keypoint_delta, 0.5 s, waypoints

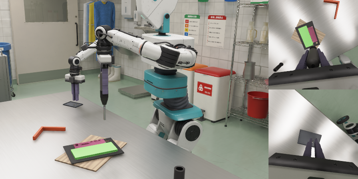R -390 594 1883, 0 100 0, 92 0 -40, 11. L -131 358 1272, 0 100 0, -24 0 97, 38. Base. Camera 1400, 0 27 96, 100 -1 0

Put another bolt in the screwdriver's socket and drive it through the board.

R495508492502500503499500496 L500499500503500490498500509 B500500500
